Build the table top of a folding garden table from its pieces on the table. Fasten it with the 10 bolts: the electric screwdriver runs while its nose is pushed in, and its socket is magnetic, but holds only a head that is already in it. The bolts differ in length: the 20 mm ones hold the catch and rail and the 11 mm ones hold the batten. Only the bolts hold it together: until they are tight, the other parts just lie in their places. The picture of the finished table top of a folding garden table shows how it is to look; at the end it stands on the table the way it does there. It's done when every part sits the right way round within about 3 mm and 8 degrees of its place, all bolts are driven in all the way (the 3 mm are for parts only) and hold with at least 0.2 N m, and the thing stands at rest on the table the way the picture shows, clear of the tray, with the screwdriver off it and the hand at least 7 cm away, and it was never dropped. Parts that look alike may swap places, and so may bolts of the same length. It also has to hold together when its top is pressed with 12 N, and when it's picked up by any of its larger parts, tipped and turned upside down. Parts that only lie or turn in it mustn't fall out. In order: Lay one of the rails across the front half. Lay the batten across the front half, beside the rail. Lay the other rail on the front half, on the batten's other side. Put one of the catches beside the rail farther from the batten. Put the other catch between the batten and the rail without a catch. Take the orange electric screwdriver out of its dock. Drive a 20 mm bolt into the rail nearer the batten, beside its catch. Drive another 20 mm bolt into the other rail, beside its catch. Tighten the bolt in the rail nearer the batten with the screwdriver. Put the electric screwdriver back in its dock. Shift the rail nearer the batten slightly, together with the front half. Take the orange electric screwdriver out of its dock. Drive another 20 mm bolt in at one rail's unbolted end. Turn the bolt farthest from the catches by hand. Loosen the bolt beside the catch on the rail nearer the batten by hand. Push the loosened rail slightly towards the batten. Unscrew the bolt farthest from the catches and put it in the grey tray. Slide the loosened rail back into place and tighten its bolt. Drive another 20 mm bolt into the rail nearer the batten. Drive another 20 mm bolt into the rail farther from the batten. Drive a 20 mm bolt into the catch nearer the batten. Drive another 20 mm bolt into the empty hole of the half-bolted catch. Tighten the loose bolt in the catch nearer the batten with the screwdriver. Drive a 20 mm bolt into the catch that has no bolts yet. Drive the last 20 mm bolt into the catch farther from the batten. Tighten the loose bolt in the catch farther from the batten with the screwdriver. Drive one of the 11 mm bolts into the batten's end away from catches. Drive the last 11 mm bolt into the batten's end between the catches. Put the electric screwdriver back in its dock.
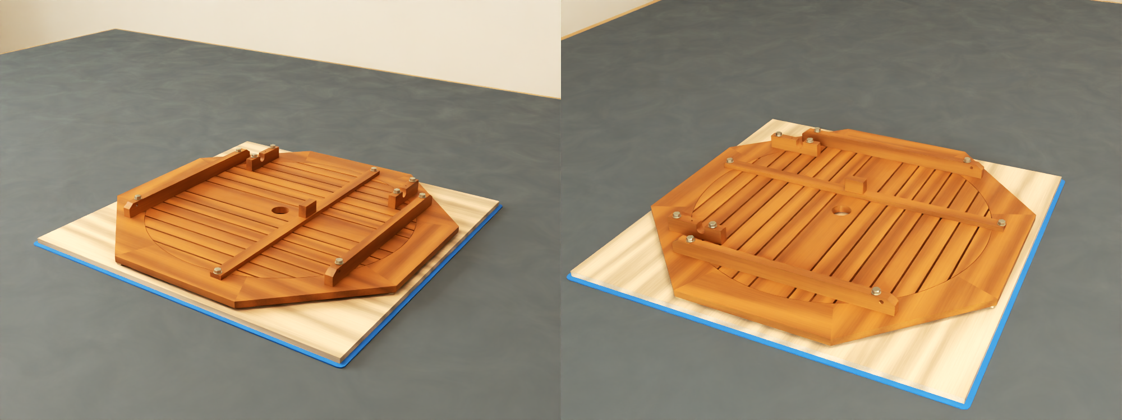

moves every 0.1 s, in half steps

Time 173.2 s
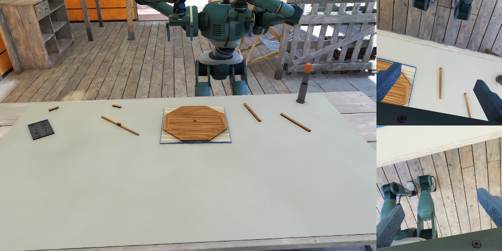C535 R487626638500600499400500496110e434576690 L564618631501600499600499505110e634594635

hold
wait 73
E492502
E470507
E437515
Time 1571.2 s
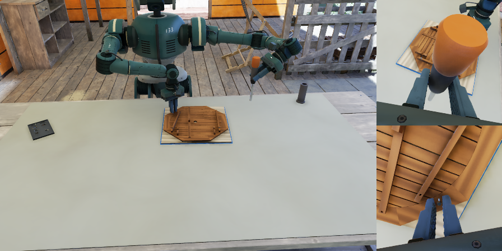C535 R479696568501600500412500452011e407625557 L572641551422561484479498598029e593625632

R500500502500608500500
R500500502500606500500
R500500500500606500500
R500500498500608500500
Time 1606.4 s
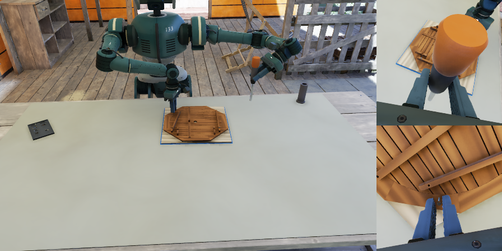C535 R479695568500600500464500407011e407621556 L572641551422561484479498598029e593624632

R498500500500584500500
R500500500500604500500
R502500500500606500500
R500500500500606500500
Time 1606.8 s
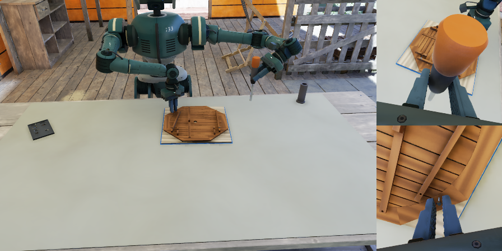C535 R479695568501600500412500452011e407623557 L572641551422561484479498598029e593624632

R500500500500608500500
R500500500500608500500
R500500500500606500500
R500500500500606500500
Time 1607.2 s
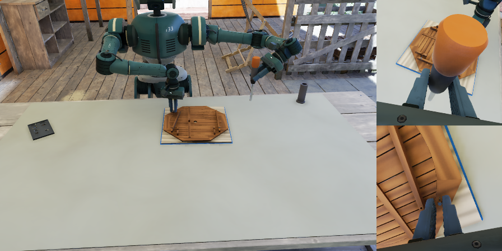C535 R478695568500600499405500530011e406625557 L572641551422561484479498598029e593624632

R500500500500608500500
R500500500500608500500
R500500502500606500500
R500500502500606500500
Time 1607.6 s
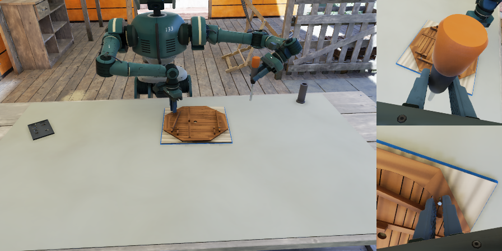C535 R479695569500600500456500590011e406628557 L572641551422561484479498598029e593624632

R500498500500606500500e500506500
R500500500500606500500
R500500500500608500500
R500500500500608500500
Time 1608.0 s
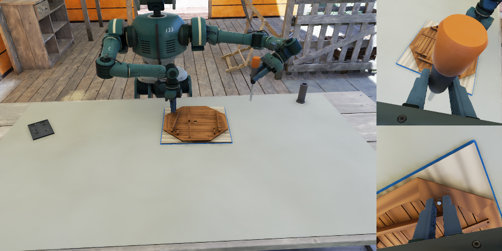C535 R479695569500600500534500594011e405630557 L572641551422561484479498598029e593625632

R500500500500606500500
R500500500500606500500
R498500500500606502500
R498500502500608502500
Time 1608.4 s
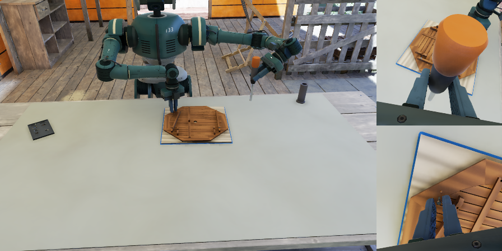C535 R480695569499600500591500541011e405633558 L572641551422561484479498598029e593625632

R500500500500608500500
R500500500500606500500
R500500500500606500500
R500500500500606500500
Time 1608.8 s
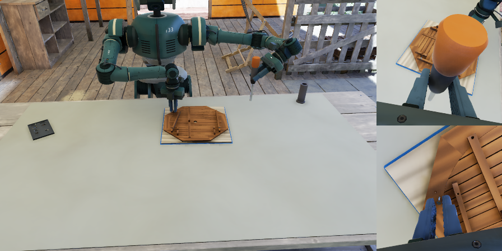C535 R480695569500600501593500462011e405638559 L572641551422561484479498598029e593625632

R498500500500600500500
R498500500500562500500
R500500500500522500488
hold
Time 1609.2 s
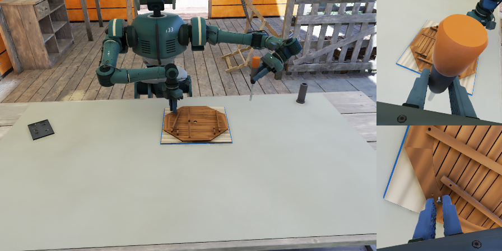C535 R480695568500600501564500424008e404640560 L572641551422561484479498598029e593625632

hold
hold
R500500500500492500500
R500500500500456500500
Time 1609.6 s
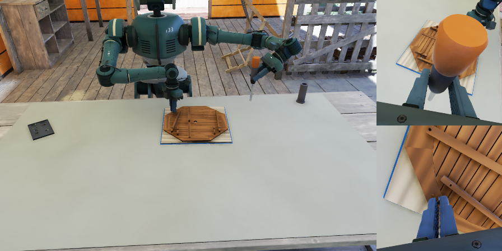C535 R480695568500600501566500425004e404640560 L572641551422561484479498598029e593625632

R500500500500416500500
R500500502500396500500
R500498502498394500500
R500500502500394500500
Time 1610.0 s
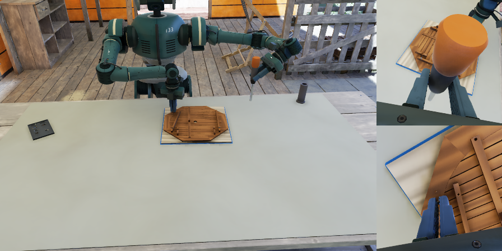C535 R480695569499600500599500486004e405636558 L572641551422561484479498598029e593625632

R500500500500392500500
R500500500500392500500
R500500500500394500500
R500500502500394500500
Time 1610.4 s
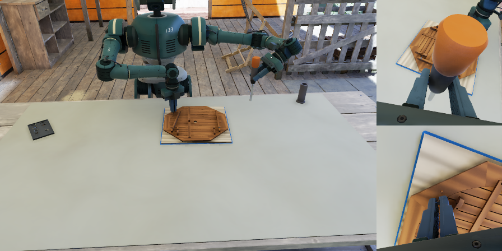C535 R479695569499600500579501562004e405632558 L572641551422561484479498598029e593625632

R500500502500394500500
R500500500500392500500
R500500500500392500500
R500500500500394500500
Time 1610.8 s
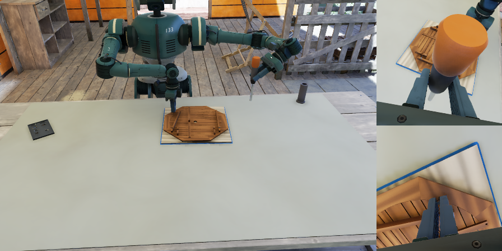C535 R479695569500600499510501600004e405629557 L572641551422561484479498598029e593625632

R500500500500394500500
R500500498500392500500
R500500498500392500500
R500500498500394500500
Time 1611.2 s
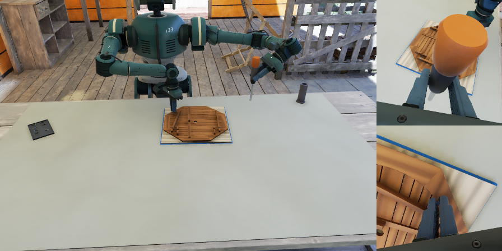C535 R478695569500600500435500576004e406626557 L572641551422561484479498598029e593625632

R500500498500394500500
R500500498498394500500
R500500498498394500500
R500500498498392500500
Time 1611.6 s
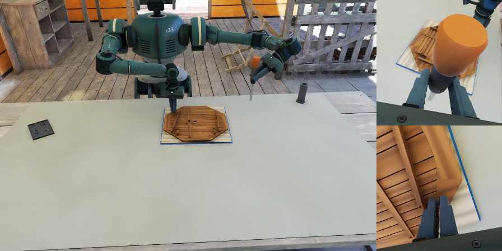C535 R478695569500600500400500506004e406624557 L572641551422561484479498598029e593625632

R500500498500392500500
R500500498500394500500
R500500498500394500500
R500500498498394498500
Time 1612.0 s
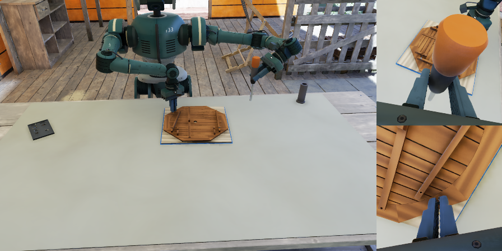C535 R479695568500600500427500432004e407622556 L572641551422561484479498598029e593625632

R500500498498400498500
R500500498500438500500
R502500498500478500500
hold
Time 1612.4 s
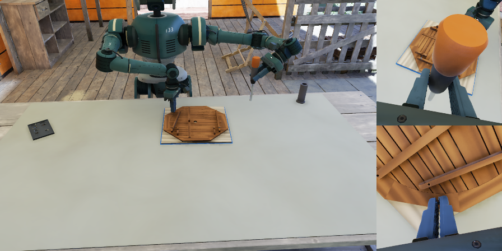C535 R479695568500600501466501406004e407622556 L572641551422561484479498598029e593625632

hold
hold
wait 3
R502500498498500500514
R502500498498500500507
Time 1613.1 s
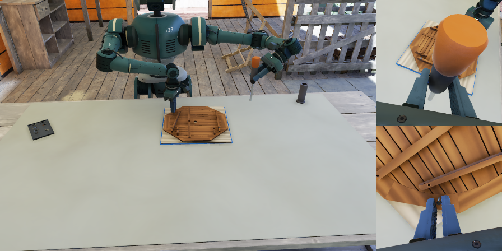C535 R479695568500600500467500406014e407621556 L572641551422561484479498598029e593625632

hold
hold
R498500502500522500500
R498500502500564500500
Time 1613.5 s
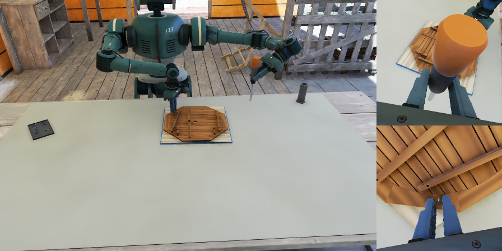C535 R479695568500600500455500411011e407621556 L572641551422561484479498598029e593625632

R500500502500594500500
R500500500500604500500
R500500500500606500500
R500500500500608498500
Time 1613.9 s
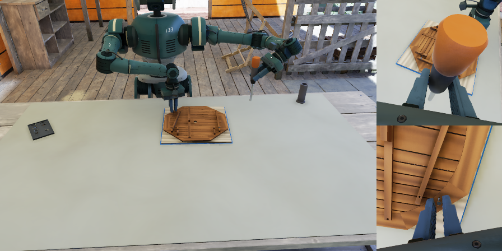C535 R479695568500600500405500469011e407623557 L572641551422561484479498598029e593625632

R500500500500608500500
R500500500500606500500
R500500500500606500500
R498500500500606500500
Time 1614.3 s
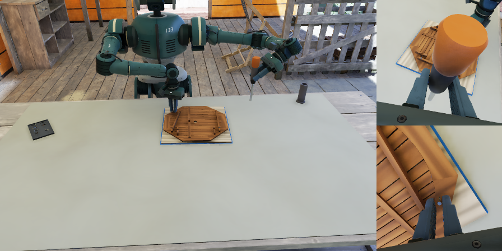C535 R478695569500600500412500547011e406625557 L572641551422561484479498598029e593625632

R500500500500608500500e498504500
R500500500500608500500
R500500500500606500500
R500500502500606500500
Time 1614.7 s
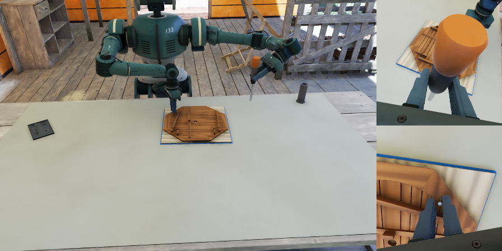C535 R478695569500600500473500596011e406627557 L572641551422561484479498598029e593625632

R500500500498606500500
R500500500500606500500
R500500500500608500500
R500500500500608500500
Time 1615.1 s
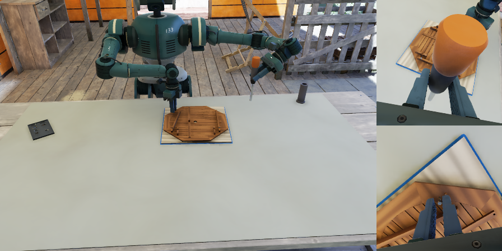C535 R479695569499600500551501586011e405630557 L572641551422561484479498598029e593625632

R502500500500606500500
R500500502500606500500
R500500502500606500500
R500500500500608500500
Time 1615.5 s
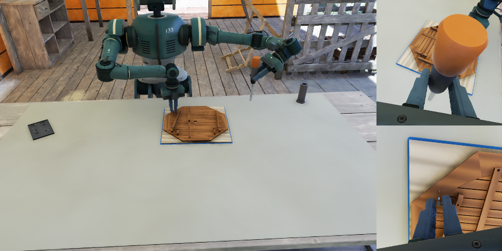C535 R480695569500600500597500523011e405633558 L572641551422561484479498598029e593625632

R500500500500608500500
R500500500500606500500
R500500500500606500500
R500500500500606500500
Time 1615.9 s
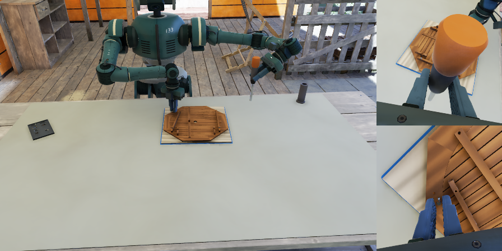C535 R480695569500600500584500446011e405638559 L572641551422561484479498598029e593625632

R500500500500586500500
R500500500500546500500
R500500500500514500488
hold
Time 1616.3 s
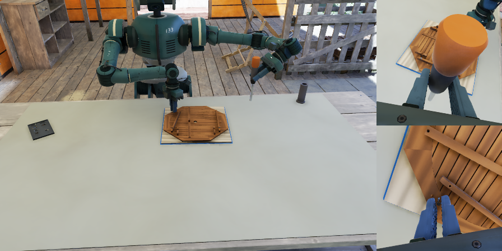C535 R480695568500600500564500423006e405640559 L572641551422561484479498598029e593625632

hold
hold
R500502500500478500500
R500502500500436500500
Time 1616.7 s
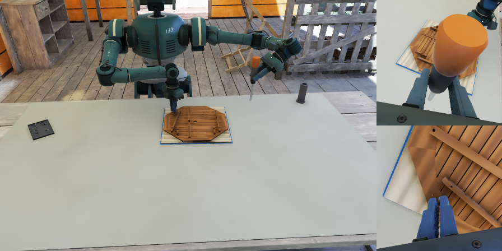C535 R480695569500600500573500432004e405639559 L572641551422561484479498598029e593625632

R500502498500406500500
R500502498500396500500
R500502498498394500500
R500500498498392500500
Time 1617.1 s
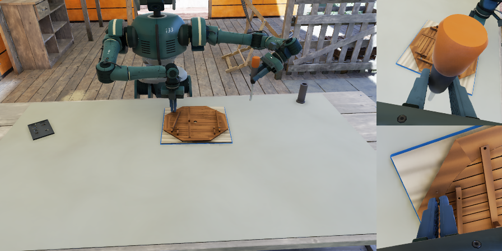C535 R480695569499600500600501504004e405636558 L572641551422561484479498598029e593625632

R500500498500392500500
R500500498500392500500
R500500498498392498500
R502500498498394498500
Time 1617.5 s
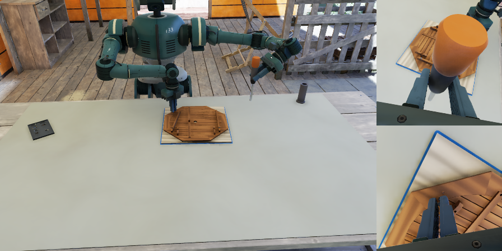C535 R479695570499600500566500575004e405632557 L572641551422561484479498598029e593625632

R502500498500394500500
R502500498500392500500
R502500500498392498500
R502500500498394498500
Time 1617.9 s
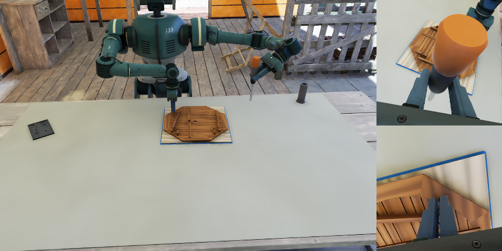C535 R478695569499600499492501600004e406629557 L571641551422561484479498598029e593625632

R502500500500394498500
R504500500502392498500
R504500500500392498500
R502500502500394500500
